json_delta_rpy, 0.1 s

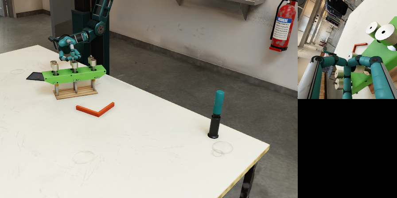R 294 -474 951, 90 -33 -28, -26 10 -96, 3, tips 0 -11 135, 8 5 135, -8 5 135. Base. Camera 1596 -1465 1572, -56 69 -46, 76 65 5

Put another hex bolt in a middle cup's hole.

{"arm": {"position": {"x": -1.1, "y": 0.1, "z": 0.2}, "rotation": {"roll": -0.6, "pitch": -1.3, "yaw": 0.0}, "grip": 0.00}}
